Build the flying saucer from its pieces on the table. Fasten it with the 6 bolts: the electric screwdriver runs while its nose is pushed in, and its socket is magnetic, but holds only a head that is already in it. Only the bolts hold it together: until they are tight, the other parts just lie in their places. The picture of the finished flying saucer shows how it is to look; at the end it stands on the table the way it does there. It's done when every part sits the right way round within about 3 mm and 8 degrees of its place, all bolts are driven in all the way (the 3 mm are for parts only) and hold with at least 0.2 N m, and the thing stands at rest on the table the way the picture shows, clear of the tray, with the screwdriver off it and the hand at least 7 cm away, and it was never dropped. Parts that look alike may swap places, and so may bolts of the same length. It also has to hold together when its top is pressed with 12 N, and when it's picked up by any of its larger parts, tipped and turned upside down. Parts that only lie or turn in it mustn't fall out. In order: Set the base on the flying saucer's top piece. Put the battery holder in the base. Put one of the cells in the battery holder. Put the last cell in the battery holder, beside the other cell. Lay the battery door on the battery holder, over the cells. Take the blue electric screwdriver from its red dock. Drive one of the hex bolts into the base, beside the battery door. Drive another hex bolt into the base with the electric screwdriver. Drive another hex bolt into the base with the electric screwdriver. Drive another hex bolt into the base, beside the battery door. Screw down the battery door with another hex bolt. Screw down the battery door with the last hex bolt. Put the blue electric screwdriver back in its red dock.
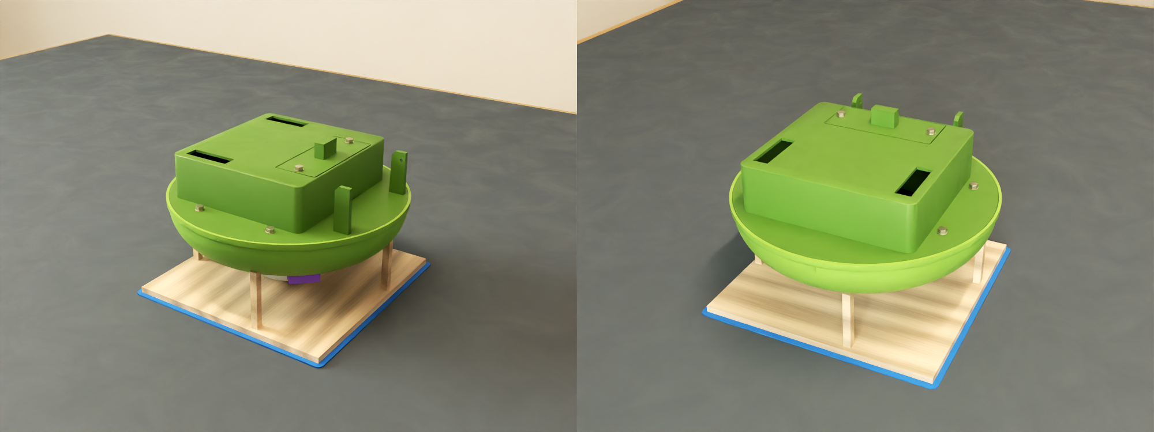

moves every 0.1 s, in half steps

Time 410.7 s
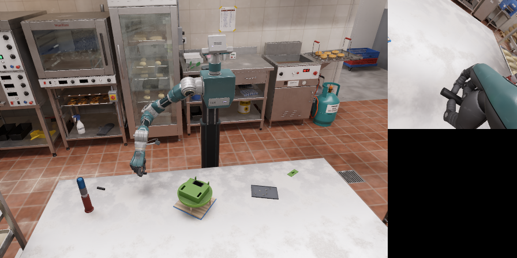C530 R418742540504600495480496402002t518534606i519559607m507545563r490543556l478541551e418694650

R603476467497512497500
R603478467496512498500
R604480469495514497500
R607480469496514495500
R607482469496512495500
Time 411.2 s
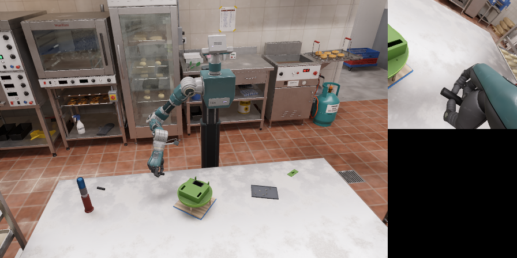C530 R445736531506599491468494405002t518534606i518559607m507545563r490543556l478541551e426706639

R605484467496512495500
R604486469496512495500
R603488467497512497500
R601492466497512497500
R601494466495514497500
